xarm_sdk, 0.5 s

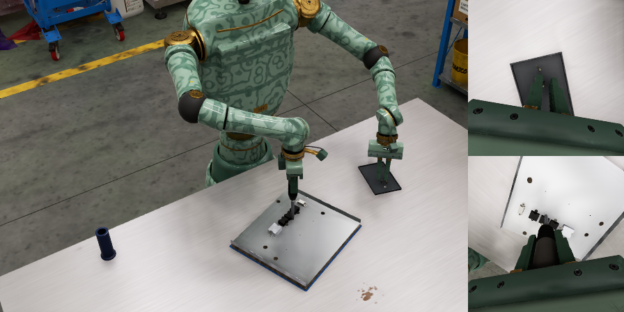R 544 -133 164, 0 1 -100, 86 -51 0, 29. L 564 222 37, 25 -23 -94, -68 -73 0, 13. Base. Camera 1606 -896 1380, -68 36 -64, 51 86 -5
right.set_servo_cartesian([544.1, -132.5, 163.5, -179.7, -0.6, 59.4])
right.set_gripper_position(227)
left.set_servo_cartesian([564.3, 221.7, 36.6, -180.0, -19.8, -43.0])
left.set_gripper_position(99)
base.move(0.0, 0.0, 0.0)

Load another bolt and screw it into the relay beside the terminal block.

right.set_servo_cartesian([544.0, -133.3, 158.6, -179.7, -0.6, 59.4])
right.set_gripper_position(2)
left.set_servo_cartesian([557.7, 228.2, 21.5, -180.0, -1.0, -43.7])
base.move(0.0, 0.1, 0.0)
